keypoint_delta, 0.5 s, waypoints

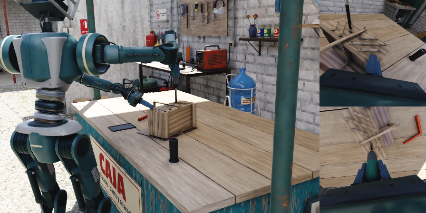R 80 268 1822, 13 99 9, -56 0 83, 32. L -61 431 1747, 86 47 -19, -22 1 -98, 0. Base. Camera 599, -1 24 97, 100 3 0

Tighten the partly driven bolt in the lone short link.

R500506501481499527517499474 L500501500501500500501500500 B500500500
